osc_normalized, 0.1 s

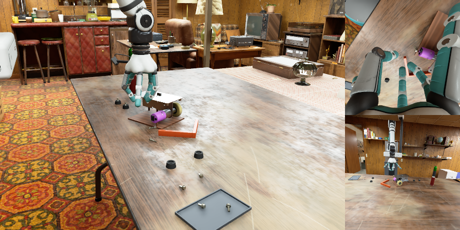R 531 86 138, -1 0 -100, 99 -11 -1, 30, tips 0 -28 147, 113 -37 129, 12 16 147, -12 16 147, -113 -36 129. Base. Camera 230 -858 437, 38 86 -35, 92 -40 0

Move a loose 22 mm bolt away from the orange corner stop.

[-0.004, -0.108, -0.073, 0.000, -0.006, -0.224, 0.75, 0.000, 0.000, 0.000, 0.000, 0.000, 0.000, 0.000, 0.000, 0.000, 0.000, 0.000, 0.000, 0.000, 0.000, 0.000, 0.000, 0.000, 0.000]
